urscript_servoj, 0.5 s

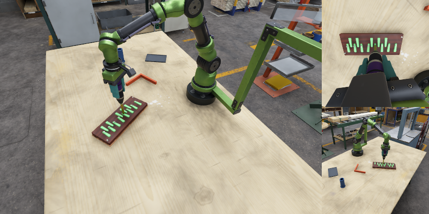R joints -6 24 -10 89 -18 79 19, 447 -11 932, 0 0 -100, -71 -70 0, 37. Camera 520 583 1430, -29 -63 -72, -91 41 1
servoj([-0.1077, 0.4236, -0.1709, 1.5603, -0.3216, 1.3738, 0.3249])
rq_move(155)

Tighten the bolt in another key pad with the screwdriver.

servoj([-0.1079, 0.4245, -0.1706, 1.5686, -0.3159, 1.3588, 0.3307])
rq_move(183)
